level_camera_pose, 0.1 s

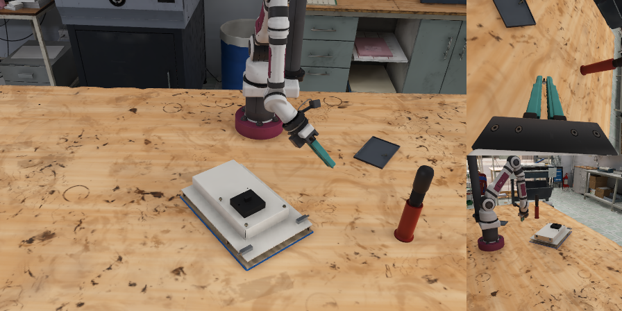R 275 742 969, 66 72 -20, 26 -47 -84, 8. Camera 815, 0 60 80, 100 0 0
R569685492566572480526453416008

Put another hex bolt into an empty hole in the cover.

R561684488557580481539453421006
